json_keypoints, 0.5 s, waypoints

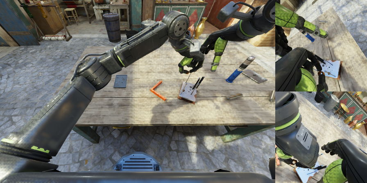R 453 -281 340, 0 0 -100, 100 0 0, 96, tips 15 -12 123, 21 106 124, 4 106 125, -13 107 122, -28 104 102. L 450 -227 273, 1 -5 -100, -19 98 -5, 2, tips 18 -36 106, 18 -61 108, 7 -45 63, -10 -43 56, -22 -42 51. Base. Head 0 50. Camera 100 -3 561, 64 0 -77, 0 -100 0
{"right": {"points": [453.6, -281.2, 459.7, 395.5, -281.1, 339.7, 511.5, -280.9, 339.6], "thumb": [15.0, -12.0, 123.1], "index": [21.1, 105.7, 124.2], "middle": [4.0, 106.3, 125.3], "ring": [-12.5, 106.8, 121.6], "little": [-28.1, 104.4, 102.2]}, "left": {"points": [449.1, -221.6, 392.6, 448.4, -216.4, 272.2, 452.6, -238.1, 273.2], "thumb": [17.9, -35.5, 106.3], "index": [18.3, -60.5, 107.9], "middle": [6.6, -44.8, 63.0], "ring": [-10.1, -42.8, 55.6], "little": [-21.9, -41.8, 51.0]}, "base": [0.0, 0.0, 0.000], "head": [0.001, 0.872]}

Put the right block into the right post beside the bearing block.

{"right": {"points": [453.6, -281.2, 461.4, 395.6, -281.2, 341.4, 511.6, -281.0, 341.4], "thumb": [14.9, -11.9, 123.1], "index": [21.1, 105.6, 124.3], "middle": [3.9, 106.2, 125.3], "ring": [-12.6, 106.7, 121.6], "little": [-28.2, 104.3, 102.2]}, "left": {"points": [450.5, -235.2, 398.5, 450.2, -232.2, 278.1, 453.6, -251.9, 279.3], "thumb": [18.2, -41.1, 103.7], "index": [19.1, -55.3, 105.0], "middle": [6.7, -44.8, 62.9], "ring": [-10.6, -42.4, 55.9], "little": [-21.2, -41.0, 51.4]}, "base": [0.2, -0.2, 0.000]}
